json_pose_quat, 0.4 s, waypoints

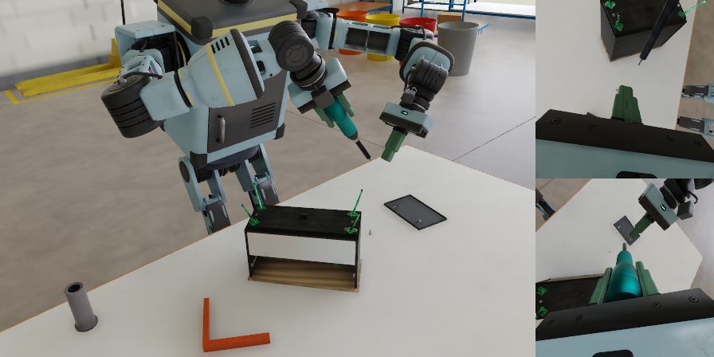R 498 -43 365, 0 59 -81, 58 66 48, 36. L 503 115 219, 0 -62 -79, -99 -11 9, 0. Base. Camera 1143 -685 716, -72 50 -48, 60 80 -7
{"right": {"position": [0.498, -0.043, 0.365], "rotation": [0.094, -0.290, -0.905, -0.296], "gripper": 0.036}, "left": {"position": [0.503, 0.115, 0.219], "rotation": [0.249, 0.714, -0.619, 0.212], "gripper": 0.000}, "base": [0.000, 0.000, 0.000]}

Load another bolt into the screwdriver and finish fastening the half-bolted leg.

{"right": {"position": [0.461, -0.096, 0.386], "rotation": [0.056, -0.298, -0.933, -0.192], "gripper": 0.000}, "left": {"position": [0.512, 0.131, 0.184], "rotation": [0.239, 0.872, -0.413, 0.112]}}
